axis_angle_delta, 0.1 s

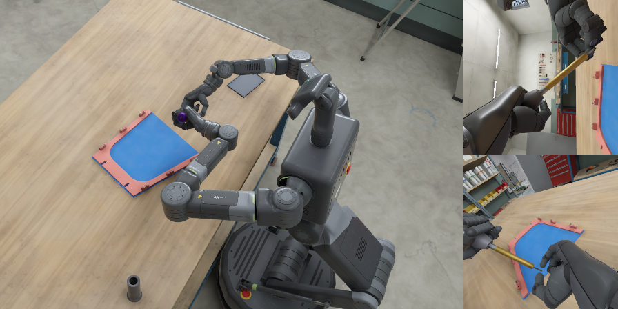R 520 -82 103, -41 77 -49, 91 35 -22, 4, tips 18 33 106, 19 61 107, 6 44 74, -10 40 66, -21 40 59. L 554 49 198, 79 46 -41, -61 64 -46, 0, tips 36 -63 103, 20 -35 71, 5 -34 71, -9 -30 67, -21 -29 65. Base. Camera 1 1078 1631, 17 -57 -80, -89 -43 12

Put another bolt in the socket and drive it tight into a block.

right position: -0.4 -2.6 0.6; rotation: -0.81 -0.57 0.13 4.0; gripper: 0.1; thumb: 0.0 0.4 -0.2; index: 0.0 -0.4 -0.1; middle: 0.0 0.0 -0.1; ring: 0.0 0.0 -0.1; little: -0.1 0.0 0.0
left position: 1.1 0.7 1.7; rotation: 0.83 0.05 -0.55 2.7; thumb: -0.1 -0.2 -0.1; index: 0.2 -0.9 -1.4; middle: -0.1 -1.0 -1.2; ring: -0.1 -1.1 -1.5; little: 0.0 -1.0 -1.8
base: 0.0 0.0 0.0
